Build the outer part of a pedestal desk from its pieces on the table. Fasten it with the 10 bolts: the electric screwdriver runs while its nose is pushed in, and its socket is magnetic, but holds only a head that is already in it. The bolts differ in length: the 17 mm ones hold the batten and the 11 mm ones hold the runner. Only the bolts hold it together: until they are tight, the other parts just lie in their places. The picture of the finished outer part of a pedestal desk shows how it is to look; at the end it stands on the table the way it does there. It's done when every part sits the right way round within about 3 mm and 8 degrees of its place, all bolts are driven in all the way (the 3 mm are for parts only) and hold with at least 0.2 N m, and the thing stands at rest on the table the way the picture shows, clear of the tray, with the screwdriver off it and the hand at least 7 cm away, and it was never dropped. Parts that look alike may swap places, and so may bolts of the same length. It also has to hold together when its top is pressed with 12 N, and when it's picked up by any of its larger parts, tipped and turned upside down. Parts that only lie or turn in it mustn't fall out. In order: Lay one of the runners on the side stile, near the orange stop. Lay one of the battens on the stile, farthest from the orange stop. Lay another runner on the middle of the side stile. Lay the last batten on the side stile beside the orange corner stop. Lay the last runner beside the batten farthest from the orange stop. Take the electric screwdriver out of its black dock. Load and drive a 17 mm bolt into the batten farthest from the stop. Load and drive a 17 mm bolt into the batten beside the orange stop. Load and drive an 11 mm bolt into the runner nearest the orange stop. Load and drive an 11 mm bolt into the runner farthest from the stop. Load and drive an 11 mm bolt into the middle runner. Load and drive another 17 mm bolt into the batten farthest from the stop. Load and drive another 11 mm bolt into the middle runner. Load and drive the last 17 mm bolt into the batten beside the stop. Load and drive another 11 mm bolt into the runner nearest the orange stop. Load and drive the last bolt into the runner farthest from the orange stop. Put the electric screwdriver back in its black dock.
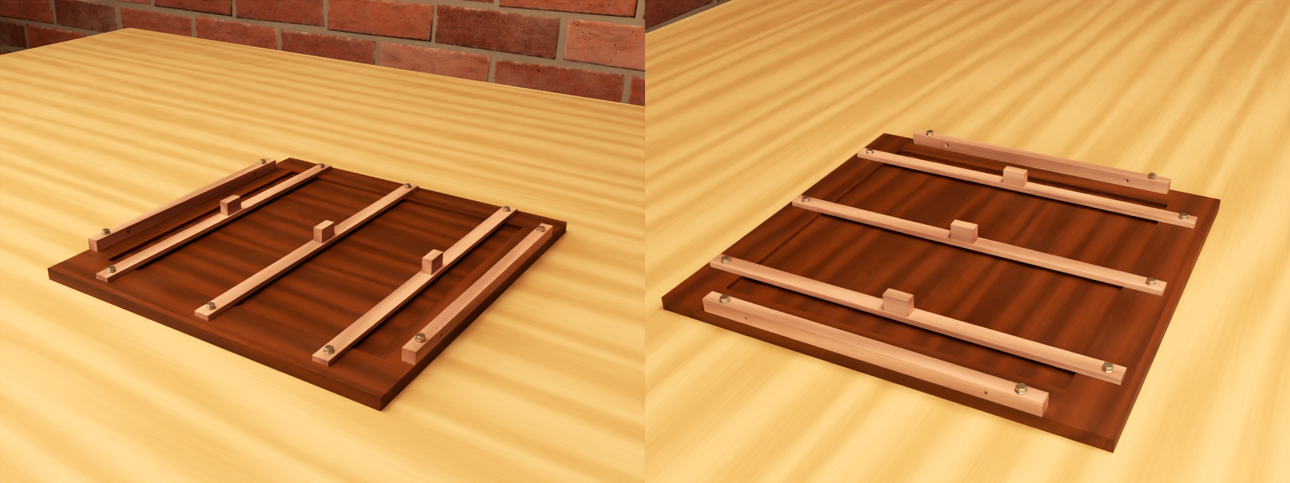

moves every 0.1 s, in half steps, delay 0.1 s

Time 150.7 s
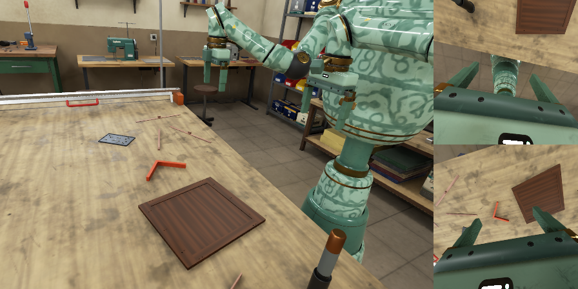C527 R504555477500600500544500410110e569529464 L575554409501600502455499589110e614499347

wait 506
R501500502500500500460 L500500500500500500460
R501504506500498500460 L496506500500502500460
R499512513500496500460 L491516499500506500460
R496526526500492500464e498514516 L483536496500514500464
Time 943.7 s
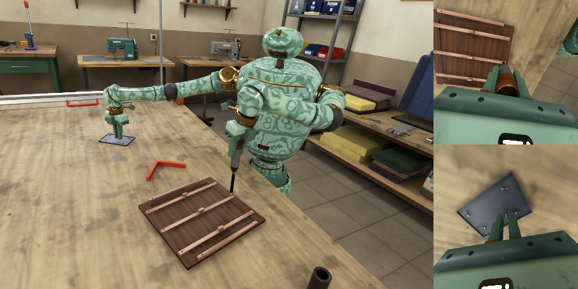C527 R393642534500600500587500450012e450592578 L525600438489598518581498559030e599566447

hold
hold
hold
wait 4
L503498501
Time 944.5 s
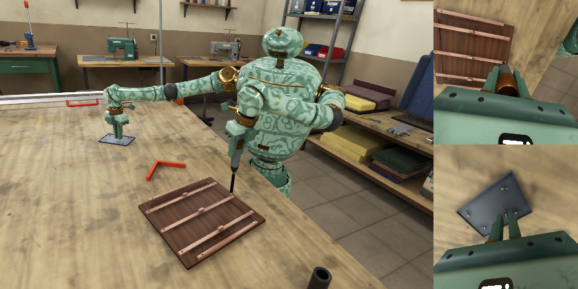C527 R393642534500600500587500450012e450592578 L525600438489598518581498559030e599566447

L504500500
R502500499500500500505 L504502500
R499502498 L504504498
R499506498500500500497 L504504498
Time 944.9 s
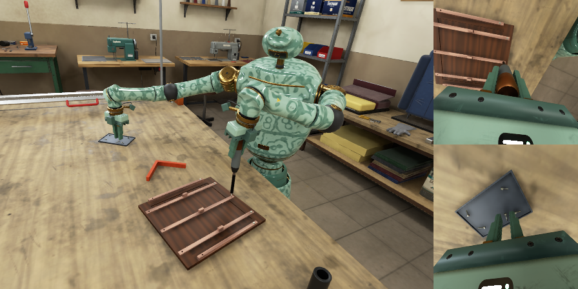C527 R393642534500600500587500450017e450592578 L526601438489598518581498559030e600566447

R500506500
R500506500499498503500 L503500501
R500508500
R500508500 L501500502
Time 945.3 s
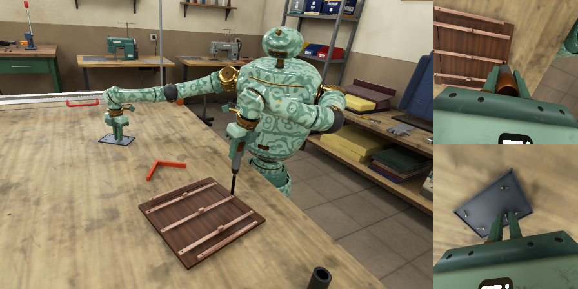C527 R393644534500600500587500451014e450593578 L526602437489598518580498559030e600567447

R499508498 L498500501
R499506498 L500502500
R500506500 L501502502
R503504501 L503502501
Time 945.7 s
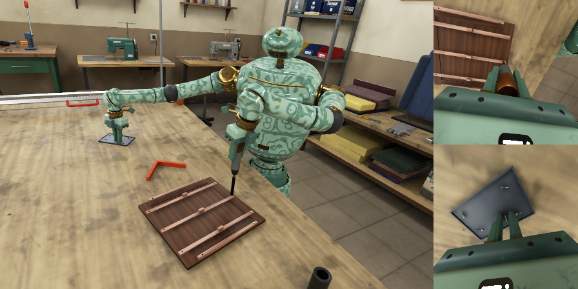C527 R392646533500600500587500451014e451593577 L526603437489598518581498559030e600567447

L503502501
hold
L501500502
L501496502
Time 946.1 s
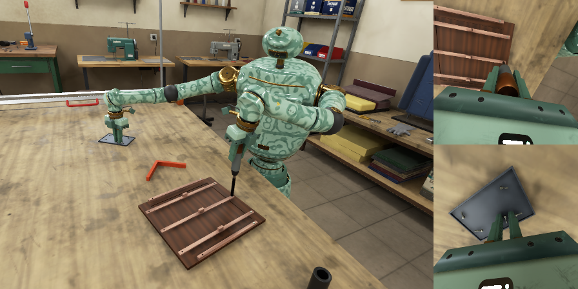C527 R393646533499600500587500451014e451594577 L526603437489598518580498559030e600568447

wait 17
R501498502500500500493
hold
hold
hold
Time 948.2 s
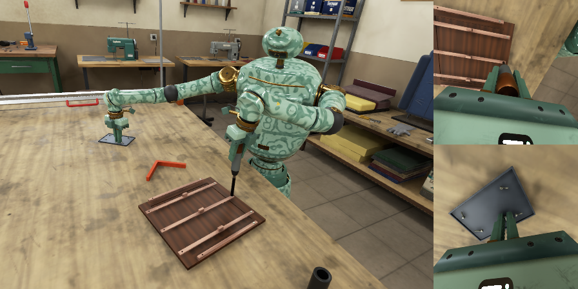C527 R393646533500600500587500451006e451594577 L526603437489598518581498559030e600568447

hold
R502496504
R501496508 L501498502
R501496508
R501498508
hold
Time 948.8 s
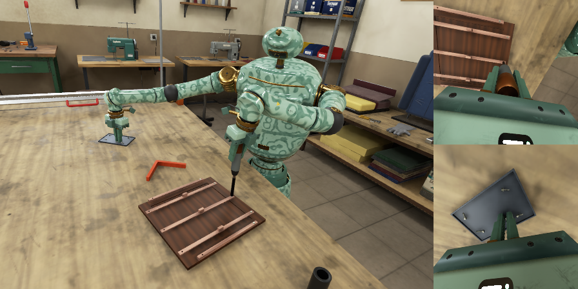C527 R393646534500600500587500451006e451593578 L526603437489598518581498559030e600568447

R502500504500500500505
hold
hold
R497498497
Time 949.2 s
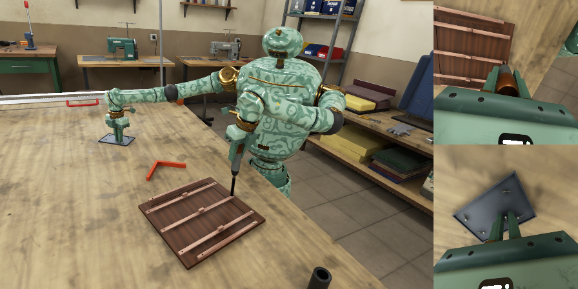C527 R393646535500600500587500451011e451593579 L526603437489598518581498559030e600568447

R493498490
R494498485
R495498487
R497498493
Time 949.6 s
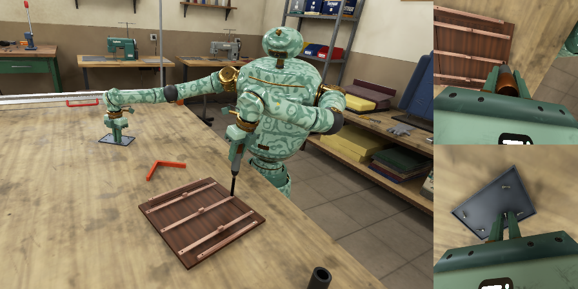C527 R392646533500600500587500451011e451593576 L526603437489598518581498559030e600568447

hold
hold
hold
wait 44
L500498504
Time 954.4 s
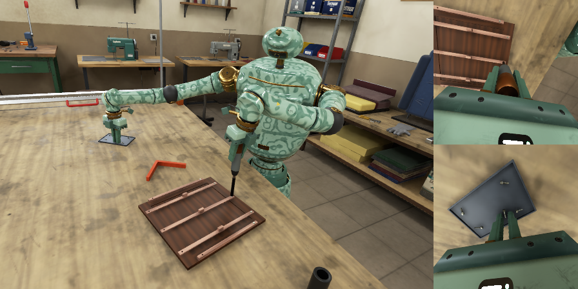C527 R391646532500600500587500451011e451593574 L526603437489598518581498559030e600568447

L499500507
L500502504
R500500500 L501502497
L502502495
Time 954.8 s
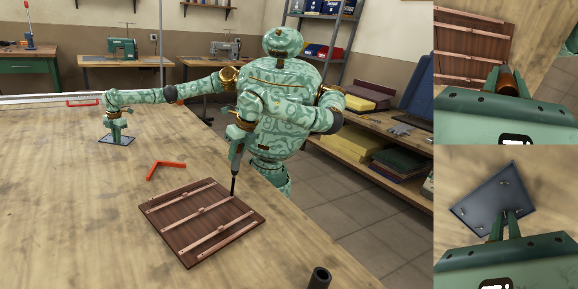C527 R391646532500600500587500451011e451593574 L526604438490598517581498559030e600568447

L502500495
L502502495
L504502494
L506500498
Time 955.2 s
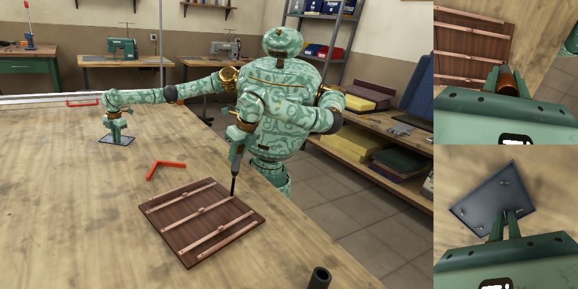C527 R391646532500600500587500451011e451593574 L526604437489598519581498559030e600568447

L507500501
L503500503
L497502503
L495500504
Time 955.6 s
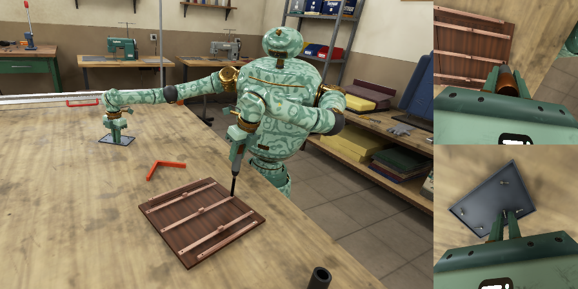C527 R391646532500600500587500451011e451593574 L526603437488598518581499559030e601569446

L494500502
L494500502
L494500502
L497500499
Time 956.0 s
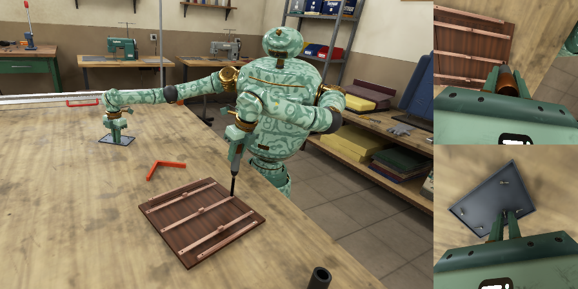C527 R391646532500600500587500451011e451593574 L525604437490598517580497559030e599568447

L500500496
L503500497
L505500502
L504500505
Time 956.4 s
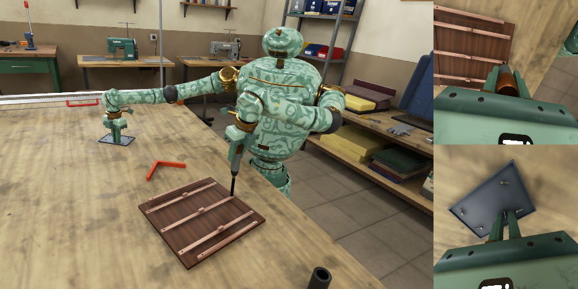C527 R391646532500600500587500451011e451593574 L526604437490598518581497559030e599568447

L504498505
L504500505
L504500505
L503500501
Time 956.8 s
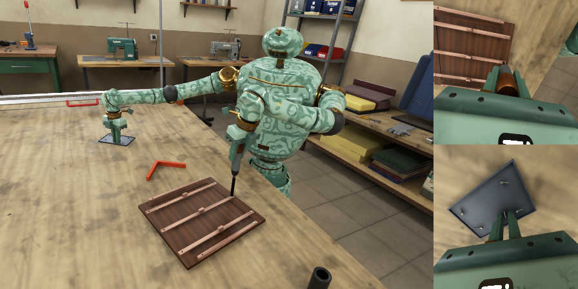C527 R391646532500600500587500451011e451593574 L526604438489598517581499559030e601568446

L499500498
L497500499
hold
hold
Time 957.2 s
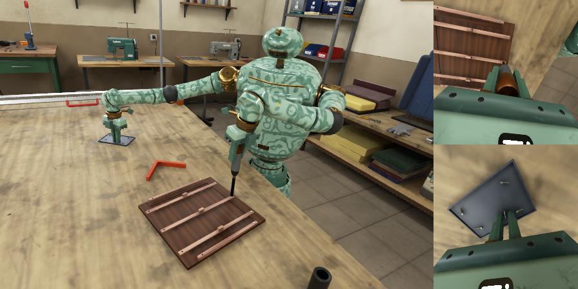C527 R391646532500600500587500451011e451593574 L526604437489598518581498559030e600568447

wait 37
L500502500
L500504500
hold
L501504502
hold
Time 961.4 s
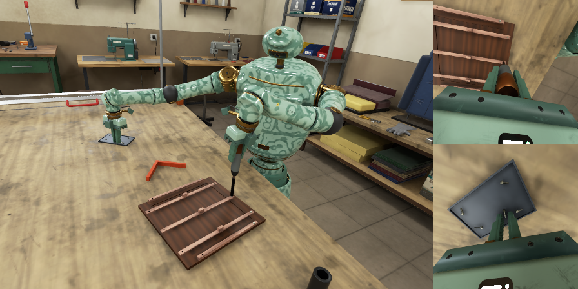C527 R391646532500600500587500451011e451593574 L526604437490598518581498559030e600568447

hold
L500504500
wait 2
R500498500500500500489
L502506499
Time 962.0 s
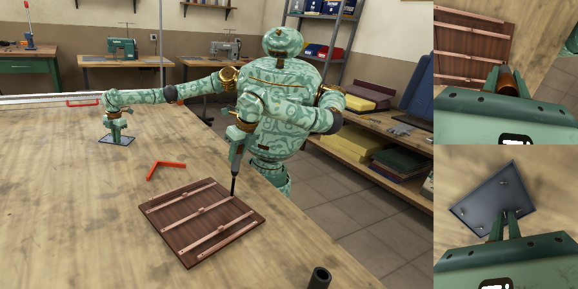C527 R391646532500600500587500451011e451593574 L526604437490598518581498559030e600568447

hold
hold
hold
L501506502
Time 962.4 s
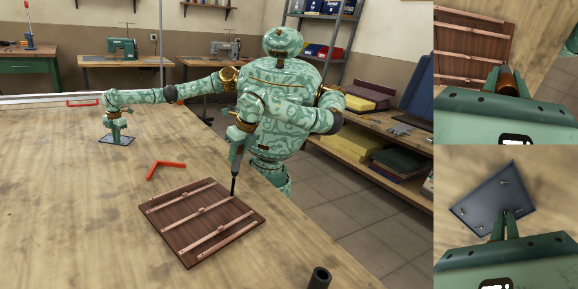C527 R391646532500600500587500451002e451593574 L526604437489598518581498559030e600569447

hold
hold
hold
R503490501 L500506500
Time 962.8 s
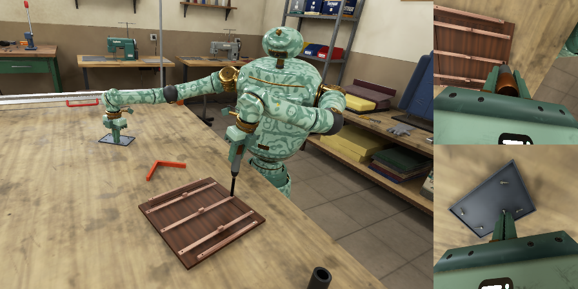C527 R391646532500600500587500451002e451593574 L526604437489598517581498559030e600569447

R504478498
R518466486498506496500
R536458467499512492500
R556460452500518489500
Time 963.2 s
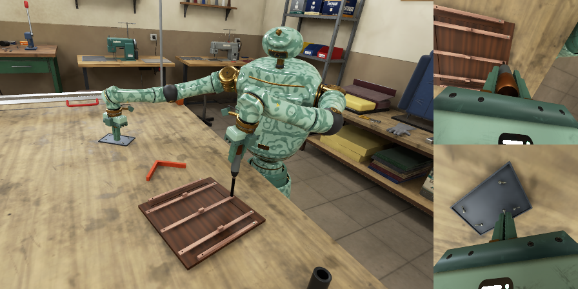C527 R393642531500600499586499449002e450592574 L526604437489598518581498559030e600569447

R568466441498524486500 L500506500
R576472437497526484500
R577474437497524484500 L501506502
R576476439499524483500
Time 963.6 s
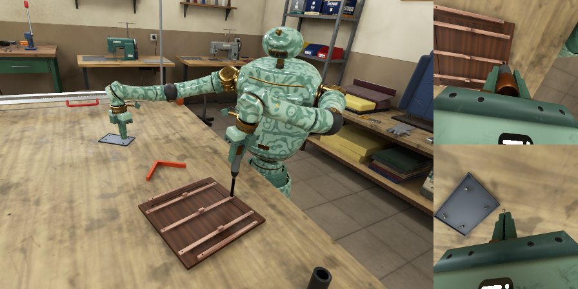C527 R407634519509600497576491436002e450591573 L526605437490598518581498559030e600569447

R576478439499524483500
R577476437501524482500 L500506500
R577472437501524482500
R576472433501524482500
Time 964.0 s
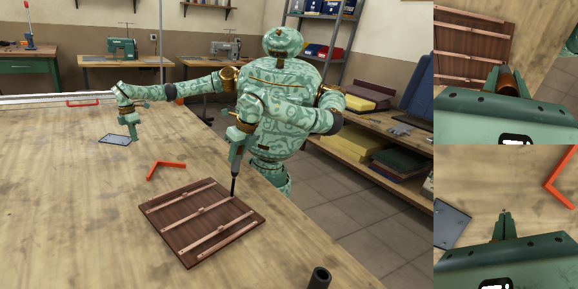C527 R423629506520598495562483424002e450589568 L526605437489598517580498559030e600569447

R575476431501524482500
R576478433504524483500
R578482434504524483500e510502457 L500506500
R579488436504524483500
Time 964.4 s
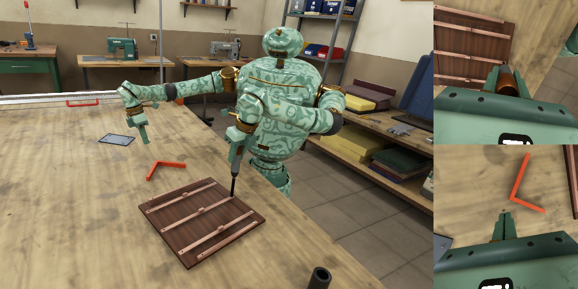C527 R440624491531595492545479413002e450587560 L526605437489598518581498559030e600569447

R577494437503522481500
R575504436504522483500 L501506502
R572514435506522482500
R575518436507522482500
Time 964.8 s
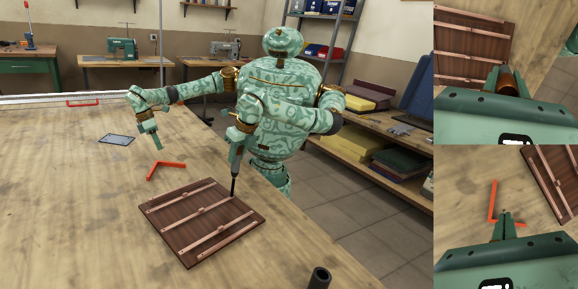C527 R457623477541591489526477406002e453589550 L526605437490598517581498559030e600569447

R578518439506522482500e526526454
R580520438506522484500 L500506500
R577520437508520483500
R575522436507520482500
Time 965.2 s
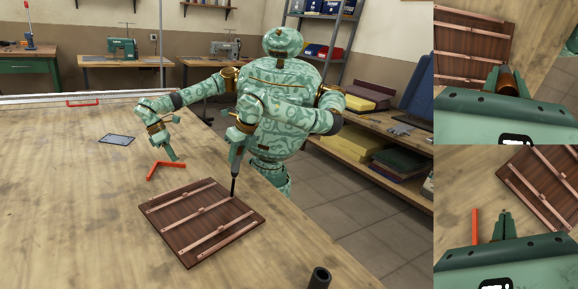C527 R474627463551585487507481402002e459593539 L526605437489598518580498559030e600569447

R574524438507522482500
R572524439510520483500
R571524442510518483500
R566524446509518485500
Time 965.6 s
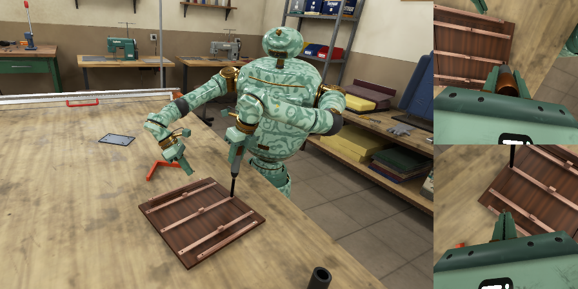C527 R491632449560579485490489401002e468596528 L526605437490598518580498559030e600569447

R558524453507516486500
R545526463506514489500 L501506502
R535530470507512491500
R524530479504506494500
